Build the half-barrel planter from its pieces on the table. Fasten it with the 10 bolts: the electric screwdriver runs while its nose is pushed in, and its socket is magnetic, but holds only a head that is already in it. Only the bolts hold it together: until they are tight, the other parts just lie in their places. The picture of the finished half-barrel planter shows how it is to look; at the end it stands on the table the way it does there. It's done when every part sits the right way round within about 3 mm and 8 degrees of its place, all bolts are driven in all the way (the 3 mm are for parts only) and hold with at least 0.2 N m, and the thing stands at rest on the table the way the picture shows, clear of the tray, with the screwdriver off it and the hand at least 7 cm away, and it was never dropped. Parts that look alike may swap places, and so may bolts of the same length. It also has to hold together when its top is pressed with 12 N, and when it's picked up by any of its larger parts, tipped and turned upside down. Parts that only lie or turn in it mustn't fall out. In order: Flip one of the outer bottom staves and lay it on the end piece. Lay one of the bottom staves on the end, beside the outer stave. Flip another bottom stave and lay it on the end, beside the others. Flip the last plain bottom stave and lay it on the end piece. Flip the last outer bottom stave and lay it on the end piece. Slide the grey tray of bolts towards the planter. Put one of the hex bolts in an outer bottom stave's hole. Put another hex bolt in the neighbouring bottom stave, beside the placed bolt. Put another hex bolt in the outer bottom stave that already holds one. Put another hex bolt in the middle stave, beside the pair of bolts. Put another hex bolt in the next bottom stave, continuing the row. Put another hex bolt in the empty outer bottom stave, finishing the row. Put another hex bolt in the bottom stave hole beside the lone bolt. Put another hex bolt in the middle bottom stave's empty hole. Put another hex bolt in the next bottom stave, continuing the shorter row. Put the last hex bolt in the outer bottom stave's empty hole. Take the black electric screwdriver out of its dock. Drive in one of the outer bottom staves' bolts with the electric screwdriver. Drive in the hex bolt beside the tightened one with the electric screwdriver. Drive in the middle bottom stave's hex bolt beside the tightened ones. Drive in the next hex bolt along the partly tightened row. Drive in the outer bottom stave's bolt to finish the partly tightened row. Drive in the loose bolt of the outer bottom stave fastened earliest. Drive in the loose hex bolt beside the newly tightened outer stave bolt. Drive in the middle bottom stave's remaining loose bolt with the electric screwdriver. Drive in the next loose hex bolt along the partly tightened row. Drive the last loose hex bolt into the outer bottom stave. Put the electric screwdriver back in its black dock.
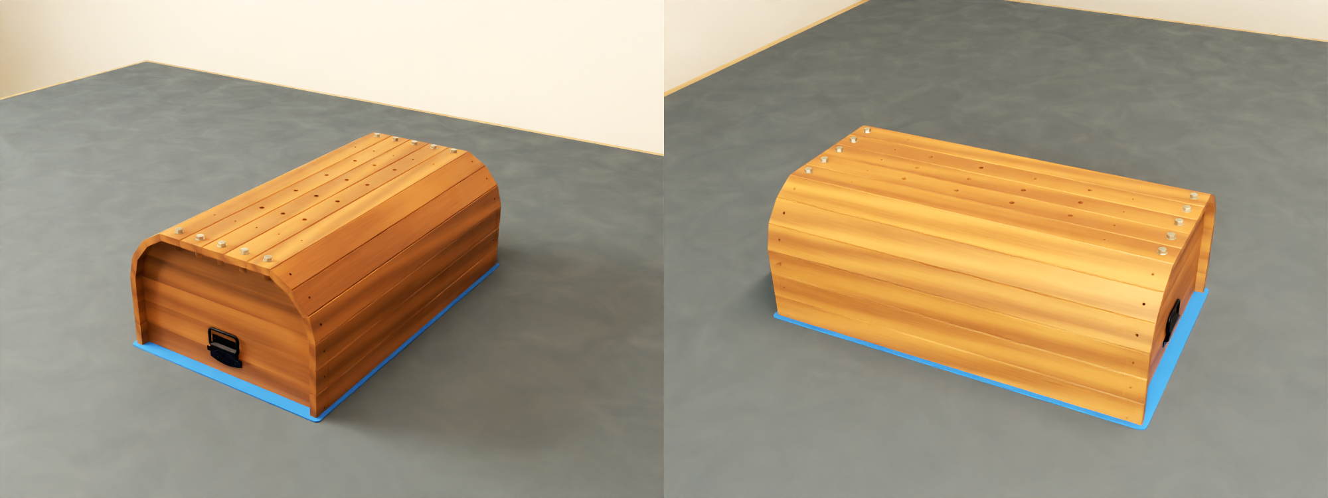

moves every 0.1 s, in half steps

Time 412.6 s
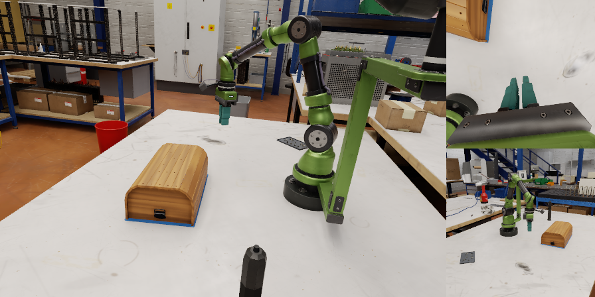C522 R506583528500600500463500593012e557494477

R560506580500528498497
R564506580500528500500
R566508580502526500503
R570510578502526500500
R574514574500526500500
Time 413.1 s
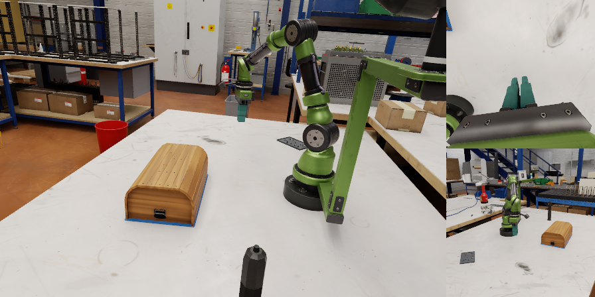C522 R525585549500600500488500599010e556496484

R578514574500528500500e506512542
R582514572500528500500
R586512570502528500500
R586514566502528500500
R586516562500528498500
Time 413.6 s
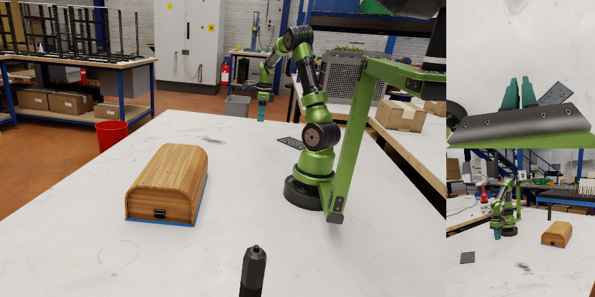C522 R548589568500600499515501599011e558501496

R586516560500528498500
R588516556502530500500
R590518552502532500500e508528546
R592520548500534500500e496538550
R592522546500534500500e488546552
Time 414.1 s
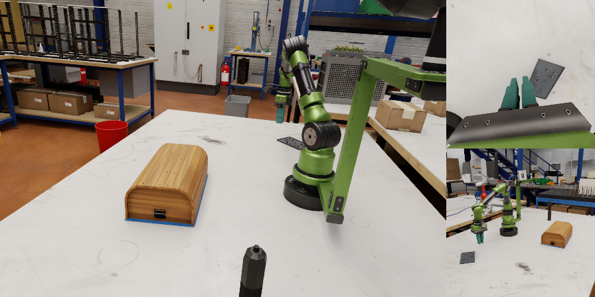C522 R573595583500600499545501590011e559509510

R594524542502536500500e490552554
R594528538502540500500e496560556
R592534534500542500500e502568558
R588546530500540498500e506576558
R578554524502534498500e508578552
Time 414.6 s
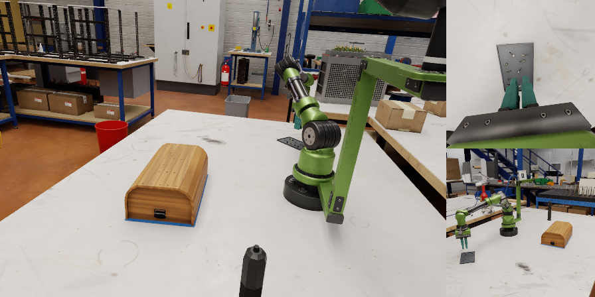C522 R598605592500600499574501567011e559527526

R556554518502524500500e504572542
R534548512502514500500e500560530
R516534508
R508520504500502500500e498520508
hold
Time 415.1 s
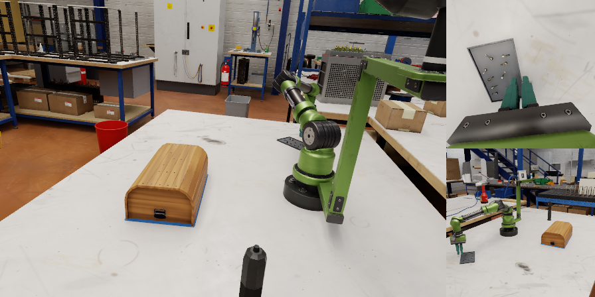C522 R605614594500600499580501560011e560540533

hold
hold
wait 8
R500506500
R500516498e492514504
R500524498
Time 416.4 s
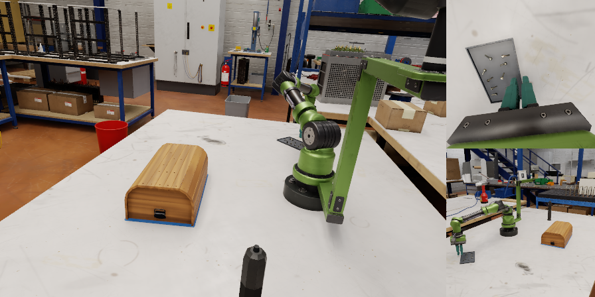C522 R605616594500600500580500560011e559542534

R498530498e488526506
R498526500
R498516502
R498508502
hold
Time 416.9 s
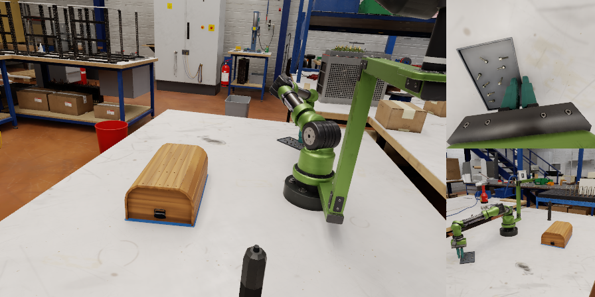C522 R605621594500600499580501560011e558546535

hold
R500500500500500500489
hold
hold
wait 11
R496500498
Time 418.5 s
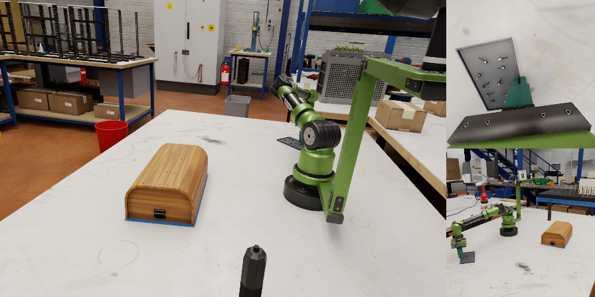C522 R605621594500600499580500560003e558546535

R490500494
R478500488500500500500
R464500480
R448498474
R434500468
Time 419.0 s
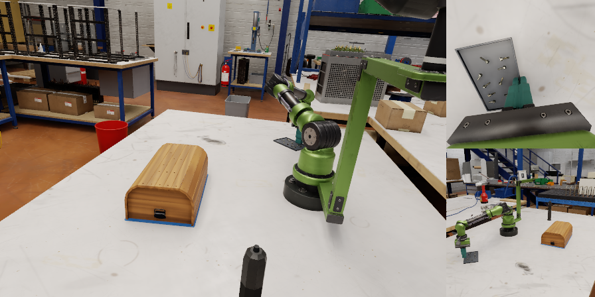C522 R599621591501600500580499559003e551544532

R426500464
R424498460
R420498458
R422500460
R422502460
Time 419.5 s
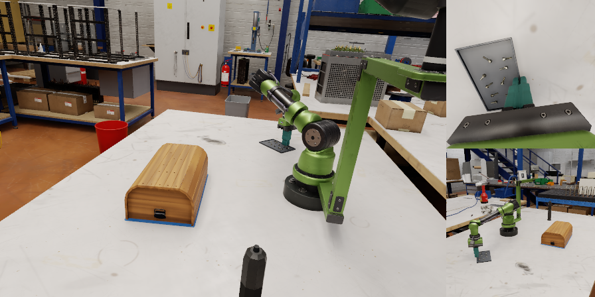C522 R580621581501600500580499560003e535539521

R422502460e446494450
R418500458
R418498456
R418498456
R420500458
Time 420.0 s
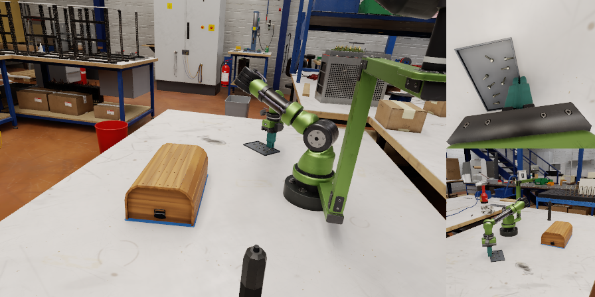C522 R560621570502600501580498560003e522537507

R420500458
R420498460
R418498460
R420496462
R424498462
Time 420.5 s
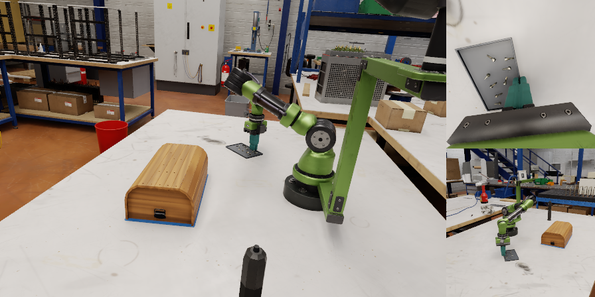C522 R539621559501600500580499560003e513536491

R428498460e476508442
R428498460
R426498460
R436496466
R442498470
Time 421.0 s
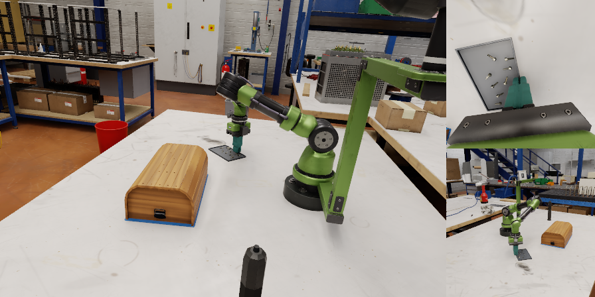C522 R520621549501600500580499560003e507538476

R458498478
R468498486
R480500492500500502514
R490500496500500500508
hold
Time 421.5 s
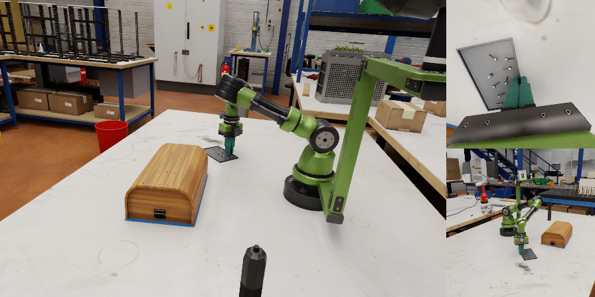C522 R513621546501600500580500560013e506539472

hold
hold
hold
hold
R502500500500500500504
hold
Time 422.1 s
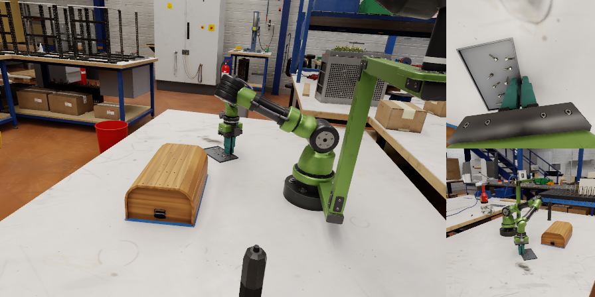C522 R513621546501600500580499560011e506539472

hold
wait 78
R500498500
R500494500
R500488500498502502500
R496482500492510504500
